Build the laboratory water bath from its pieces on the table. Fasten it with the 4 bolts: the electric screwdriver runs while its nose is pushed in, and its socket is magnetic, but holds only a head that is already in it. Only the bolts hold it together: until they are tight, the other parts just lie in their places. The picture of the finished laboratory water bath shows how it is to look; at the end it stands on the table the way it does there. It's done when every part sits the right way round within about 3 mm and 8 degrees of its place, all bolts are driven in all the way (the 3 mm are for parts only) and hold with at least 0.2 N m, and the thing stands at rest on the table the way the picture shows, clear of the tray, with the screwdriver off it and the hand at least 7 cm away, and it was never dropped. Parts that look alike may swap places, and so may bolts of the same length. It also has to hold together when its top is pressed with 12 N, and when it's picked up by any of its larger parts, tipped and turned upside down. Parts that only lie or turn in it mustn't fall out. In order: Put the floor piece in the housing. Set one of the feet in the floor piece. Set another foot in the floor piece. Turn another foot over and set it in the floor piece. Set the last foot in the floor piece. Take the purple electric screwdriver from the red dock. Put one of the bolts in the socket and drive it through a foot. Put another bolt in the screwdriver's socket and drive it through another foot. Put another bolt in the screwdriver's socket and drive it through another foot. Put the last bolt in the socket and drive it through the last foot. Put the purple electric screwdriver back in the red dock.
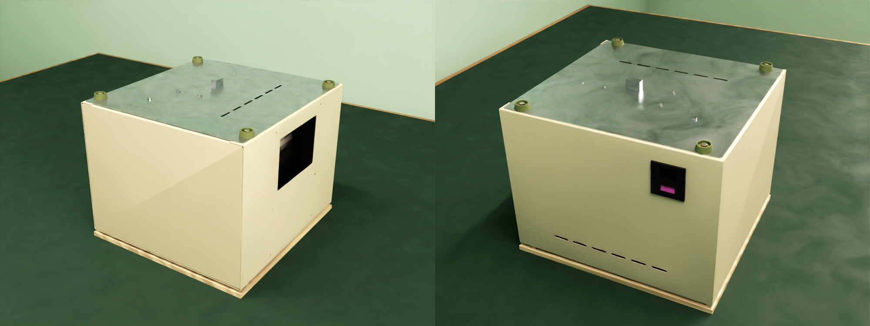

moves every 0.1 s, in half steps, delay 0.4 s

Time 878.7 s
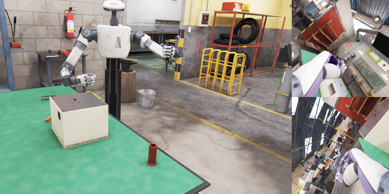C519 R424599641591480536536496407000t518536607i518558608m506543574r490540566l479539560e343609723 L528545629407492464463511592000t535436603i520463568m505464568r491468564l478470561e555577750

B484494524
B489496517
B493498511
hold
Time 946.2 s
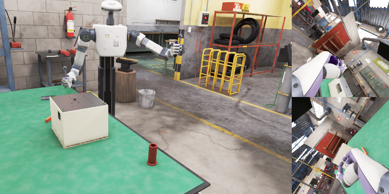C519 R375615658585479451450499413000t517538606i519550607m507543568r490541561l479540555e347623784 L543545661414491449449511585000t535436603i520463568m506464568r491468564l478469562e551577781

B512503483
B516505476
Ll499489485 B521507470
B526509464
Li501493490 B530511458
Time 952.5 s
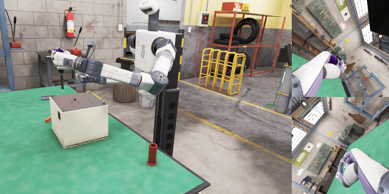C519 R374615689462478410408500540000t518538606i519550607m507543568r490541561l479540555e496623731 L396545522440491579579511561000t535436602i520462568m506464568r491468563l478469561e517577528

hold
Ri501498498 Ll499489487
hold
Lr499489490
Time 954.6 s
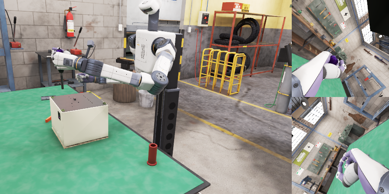C519 R374615689462478410408500539000t518538606i520550608m507543568r490541561l479540555e496623731 L396545522440491579579511561000t535436602i520462568m505463568r491467563l478469561e517577528

R512510430499468498500 L495506608498524501500
R511510428501466497500 L496506612498526501500i500494490e486510508
R508510425502466499500 L496506612499526498500
R508508425502466499500e443494513 L494506611499528498500m500491491r499489490l499490486
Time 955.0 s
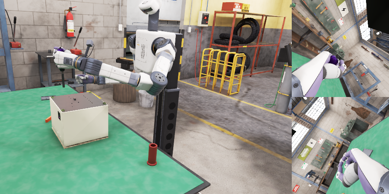C519 R376616679474478406404500526000t518538606i520550608m507543568r490541561l479540555e492623733 L396545535449491585585511552000t535436602i520462568m505463568r491467563l479469561e516579529

R508508425500466500500 L491502610499528498500
R508508425502466499500 L491500610498526501500
R505508424502466499500 L491502610498526501500
R504506425502466499500 L491504610498526501500e455508523
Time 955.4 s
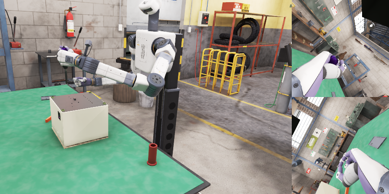C519 R379618666494479403400500506000t518538606i520550608m507543568r490541561l479540555e485623735 L396547555462491592592511538000t535436602i520462568m505463568r490468563l479469561e514581531

R506506426502466499500 L489504610497526499500
R509508427502468499500 L488500611498526501500
R508508430502468499500e435490473 L486502612500526500500e443502534
R506506430502468499500 L488504611500526500500
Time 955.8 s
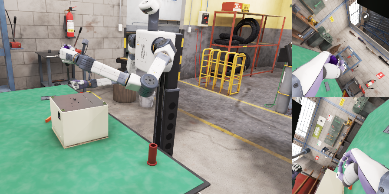C519 R381620649520479404402501480000t518538606i520550608m507543568r490541561l479540555e470622733 L394547580482491598598511519000t535436602i520462568m505464568r491468563l478469561e504584536

R503506429502466499500 L491504610497526499500l499489487
R505508424502466499500 L494502611497526499500
R507508422500468500500 L493504609498526501500e444498547
R509508427501470502500 L493506603500522500500i501494490m500491491
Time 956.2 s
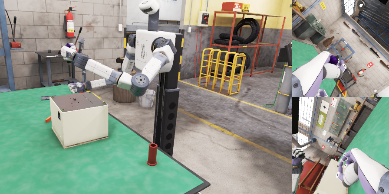C519 R384621635541479411409501458000t518538606i520550608m507543568r490541561l479540555e457621727 L392548602501491600599512501000t535436602i520462568m505464568r491468563l478469561e493585543

R506506441503476501500 L494504580498518501500
R504502457503484501500 L496500558498512501500
R503500477502492499500 L499500529
L500500511
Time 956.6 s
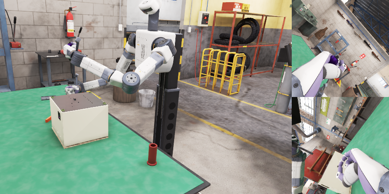C519 R386623620560479422421502439000t518538606i520550608m507543568r490541561l479540555e445618714 L391549624518491598598511483000t535436602i520462568m505464568r491468563l478469561e481585553

hold
hold
hold
hold
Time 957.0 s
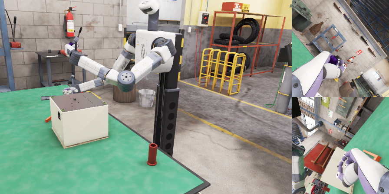C519 R387623614565479427426502433000t518538606i520550608m507543568r490541561l479540555e440616709 L391550631524491597597512477000t535436602i520462568m505464567r491468563l478469561e478585557

hold
hold
Lr499489491
Li501493490
hold
hold
Lm501490491
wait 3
Rt501502499
Lm499491491
hold
hold
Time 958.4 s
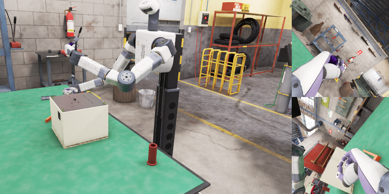C519 R386623615565480427426502433000t518538606i520550608m507543568r490541561l479540555e440616709 L391550631523492597597511478000t535436602i520462568m506463567r491467563l478469561e478585557

hold
hold
hold
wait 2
Lr498489490
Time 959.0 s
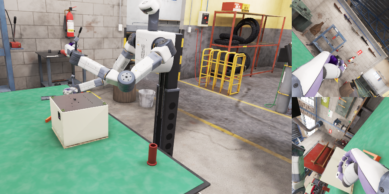C519 R386623615565480427426502433000t518538606i520550608m507543568r490541561l479540555e440616709 L391550631523492597597511478000t535436602i520462568m505464567r491467563l478469561e478585557

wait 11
Lm500490492
hold
hold
hold
hold
Li500493491r499489490
Lm500491491
hold
hold
hold
Li501493490
hold
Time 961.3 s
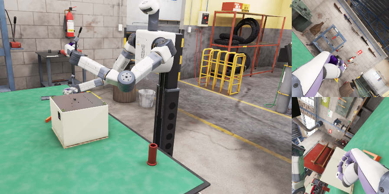C519 R386623615565480427426502433000t518538606i520550608m507543568r490541561l479540555e440616709 L391550631523492597597511478000t535436602i520462568m506463568r491467563l478469561e478585557

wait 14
Li501494490
hold
hold
Lr499490489
Lm499491490
R500486500504502505500 L498510501498494501500
R500466500511508511500 L494526502499484503500
R502448504517514515500 L489544505501474502500e528532495
R502440506520516518500e497488571 L484556504501466502500
R502446506515514515500 L487554505501470502500
R501458502508508510500 L491542504501482502500r498489490l499489488
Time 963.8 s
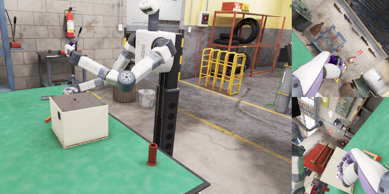C519 R386622615565483426425502434000t518538606i520550608m507543568r490541561l479540555e441616712 L390551631521492598597512480000t535436602i520462568m505464567r491468563l478469561e479587557

R502476499503504503500 L495524504m500490491
L498510501
hold
hold
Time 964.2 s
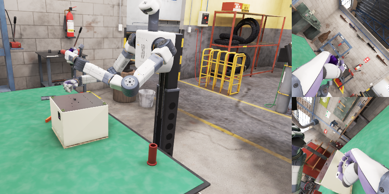C519 R386613615559497419419501441000t518538606i520550608m507543568r490541561l479540555e440614722 L387560632503491600599513498000t535436602i520462568m505464567r491468563l478469561e484592557

hold
hold
hold
Lr499489491l499490487
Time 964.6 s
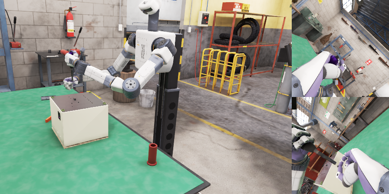C519 R386610615557499418418501443000t518538606i520550608m507543568r490541561l479540555e440613724 L387563632500490600599513501000t535436602i520462568m505464567r490468563l478469561e485595558

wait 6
Li501493491
hold
hold
Lm501490491
hold
Ll500489486
Lr499490490
hold
hold
Lm499491491
hold
hold
hold
Li501494490
hold
hold
Ll499490487
hold
hold
hold
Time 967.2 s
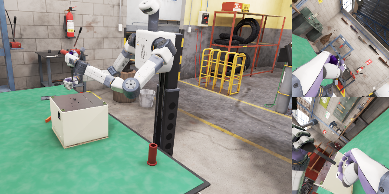C519 R386610615557499418418501443000t518538606i520550608m507543568r490541561l479540555e440613724 L386563632500490600599513501000t535436602i520462568m505463567r491467563l478469561e485595558

Li500493490
hold
hold
hold
hold
hold
hold
hold
Lr498489490
hold
hold
hold
hold
Li501494490
hold
Ll499490486
hold
Lm500490491
hold
hold
hold
Lr499489490
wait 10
Li501493491
hold
Ll500489487
hold
hold
hold
hold
hold
hold
hold
hold
hold
Ll499490487
hold
hold
hold
hold
hold
hold
hold
Li501494490
hold
hold
hold
R499496498
R497490499
R497486499
R497488499 Li500493490
hold
R498498501
hold
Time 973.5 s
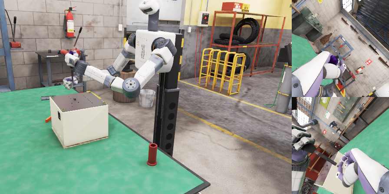C519 R386608615558499418418501442000t518538606i520550608m507543568r490541561l479540555e439613724 L386563632500490600599513501000t535436602i520462568m505463567r491467563l478469561e485595558

hold
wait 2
Rt500502499
hold
Lm501490492
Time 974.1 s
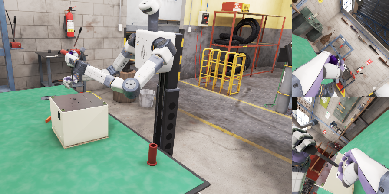C519 R386607615557499418418501443000t518538606i520550608m507543568r490541561l479540555e438613724 L386563632500490600599513501000t535436602i520462568m505463567r491467563l478469561e485595558

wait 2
Ri500498499 Li501493490
R500498500 Lm500491491
hold
R500500500i500499499 Lm499491491
hold
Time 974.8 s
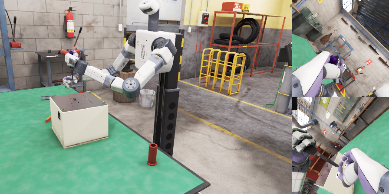C519 R386607615557499418418501443000t518538606i520550607m507543568r490541561l479540555e438613724 L386563632500490600599513501000t535436602i520462568m506463568r491467563l478469561e485595558

hold
hold
hold
hold
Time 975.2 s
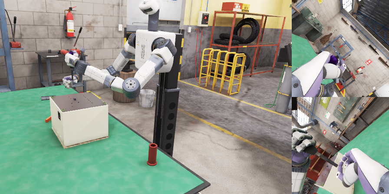C519 R385607615557499418418501443000t518538606i520550607m507543568r490541561l479540555e438613724 L386563632500490600599513501000t535436602i520462568m505463567r491467563l478469561e485595558

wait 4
R501498502
R501496502
hold
hold
R500500500 Ll499489487
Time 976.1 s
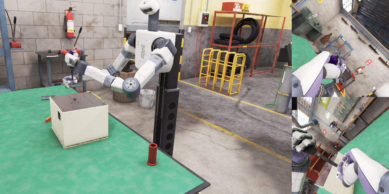C519 R386607615557499418418501442000t518539606i520550607m507543568r490541561l479540555e438613724 L386563632500490600599513501000t535436602i520462568m505463567r491467563l478469561e485595558

hold
hold
hold
hold
hold
Lr498489491
hold
hold
hold
hold
hold
hold
hold
hold
Lr499489490
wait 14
Li501493491m501491491r499490490
hold
hold
Lm500491491
hold
hold
hold
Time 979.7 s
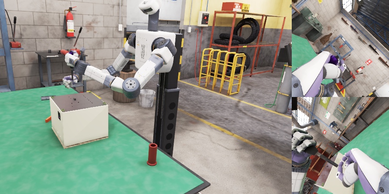C519 R386607615557499418418501443000t518539606i520550607m507543568r490541561l479540555e438613724 L386563632500490600599513501000t535436602i520462568m506463567r491467563l478469561e485595558

hold
Lm499491491
hold
hold
hold
hold
hold
hold
hold
Li501494490
hold
hold
hold
hold
hold
hold
hold
hold
Lr498489490
Lm500491491
hold
hold
hold
hold
hold
hold
hold
hold
Li500493491
hold
Lr499489490
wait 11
Li501494490
hold
hold
hold
hold
hold
hold
hold
Lm501490492
hold
hold
hold
Lm500491491
hold
Lm499491491
R498504505t500501500i500499499 L502500495498498501500
R490516517i500502500m500500502r500500502l500500502 L505502481498492501500
R485528526502500504500t500498501i499506501m499501504l501499503 L510502461497486499500
R484538524510502513500t500497501i499508501r500501503l501498503 L511500443499480498500
R491542515515504522500m500499503r500500502l500499503 L513498438500480500500
R499542507520506527500m500500502r500500502l500500502 L513496447500482500500e537492465
R504540500522506528500m500500502 L510496468498488501500i501493491
R507538497525506529500r500499501e491484525 L505496487
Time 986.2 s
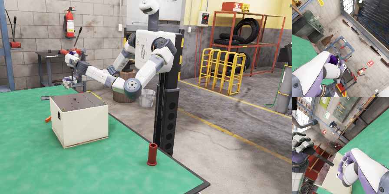C519 R383611618557501418418500443000t518538606i519553608m506544571r490541563l479539557e439613725 L387564627493491599599513508000t535436602i520462568m505463567r491467563l478469561e490595553

R508538494527506528500r500499501 L501500497
R508538492529506527500 L498498501500500500500
R508538492530506526500 L500500500r499489491
R508536492530506525500
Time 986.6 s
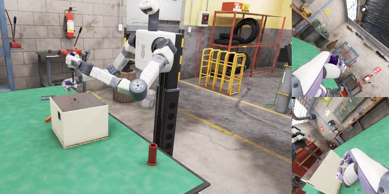C519 R383620619552522418417493445000t518536607i519558608m506544574r490541565l479539559e439611728 L389563618482491598597513519000t535436602i520462568m505463567r491467563l478469561e496594548

R508536494530506525500
R508538494531506524500
R508538492533506521500
R508538492533506521500
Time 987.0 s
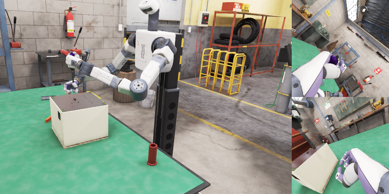C519 R384629618542547423416488447000t518536607i519558608m506544574r490541566l479539560e435607733 L389563618482491598597513519000t535436602i520462568m505463567r491467563l478469561e496594548

R509540490534506520500
R507542491535506518500
R506542489535506518500 Ll499490486
R504542490535506516500 Lr498490490
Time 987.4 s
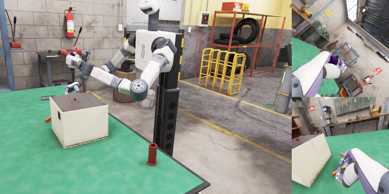C519 R385637617531568434416487448000t518536607i519558608m506544574r490541566l479539560e433605733 L389563618482491598597513519000t535436602i520462568m505463567r491467563l478469561e496594548

R506542489537506515500
R506540489538506514500 L500498500
R506536489538506513500
R505536491534506510500
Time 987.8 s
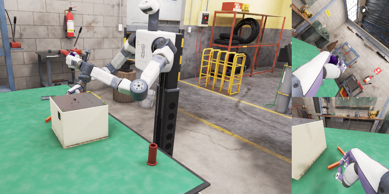C519 R386645616520583449415489448000t518536607i519558608m506544574r490541566l479539560e435609728 L389563618482491598597513519000t535436602i520462568m505463567r491467563l478469561e496594548

R504530494527506508500
R503518497
Li501493490
R500500500502500499500
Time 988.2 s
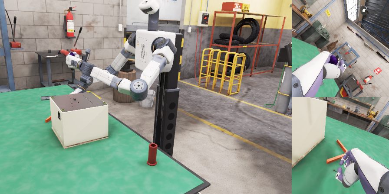C519 R386654615510595471414493449000t518536607i519558608m506544574r490541566l479539560e436612718 L389563618482491598597513519000t535436602i520462568m505463567r490467563l478469561e496594548

hold
hold
Lr499489490
hold
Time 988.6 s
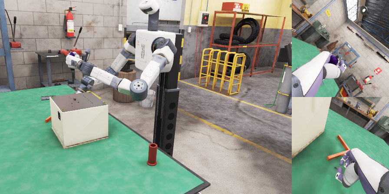C519 R387658615506598482413496451000t518536607i519558608m506544574r490541566l479539560e436613713 L389563618482491598597513519000t535436602i520462568m505463567r490467563l478469561e496594548

Ll500489487
Li500493490
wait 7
Lm500491491
hold
Li501494490l499490487
hold
hold
hold
hold
hold
hold
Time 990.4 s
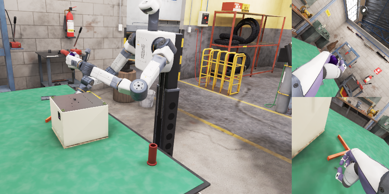C519 R387658615507598483413497451000t518536607i519558608m506544574r490541566l479539560e436613713 L389563618482491598597513519000t535436602i520462568m506463568r491467563l478469561e496594548

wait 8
Li501493491
hold
hold
hold
hold
Lm500490492
hold
hold
hold
hold
hold
Lm500491491
hold
Lr499489491
hold
hold
hold
R500504500 Ll499489487
R500512500
R501520502
R503526501
R503524501
R502516499
R500510500 Lr498490490
R500510500
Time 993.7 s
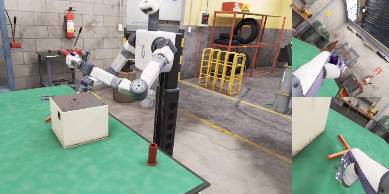C519 R387660615507598483413497451000t518536607i519558608m506544574r490541566l479539560e437613713 L389563618482491598597513519000t535436602i520462568m506463567r491467563l478469561e496594548

R502510499
hold
hold
Li500493490
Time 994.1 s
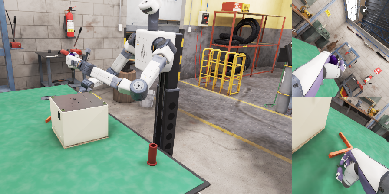C519 R387664615507598483413497451000t518536607i519558608m506544574r490541566l479539560e438614712 L389563618482491598597513519000t535436602i520462568m506463567r491467563l478469561e496594548

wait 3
Rt500499501i499500500
Lm499491491
Lr499489490
hold
hold
Rt500500502i500498500
Rt500503501i501495500 Li501494490
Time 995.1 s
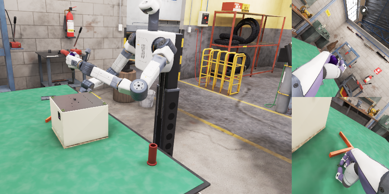C519 R387664615506598483413497451000t517536606i518558608m506544574r490541566l479539560e438614712 L389563618482491598597513519000t535436602i520462568m505463567r491467563l478469561e496594548

Lm500491491
Rt500503500i500495499
Rt500503500
Ri500498500
Rt500500499i500498499m500500499
Rm500500497r500500498l500501498
Rt501501499i501497498r500500497l501500497
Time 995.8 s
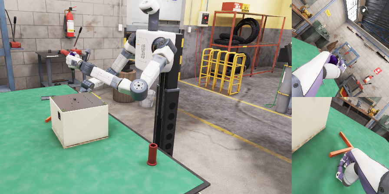C519 R387664615506598483413497451000t517539606i519553608m506544574r490541566l479539560e438614712 L389563618482491598597513519000t535436602i520462568m505463567r491467563l478469561e496594548

Rm500500497
Rt500502500m500500497r500500497l500500498
Ri500498499r500501498
Rm500500498l500501499
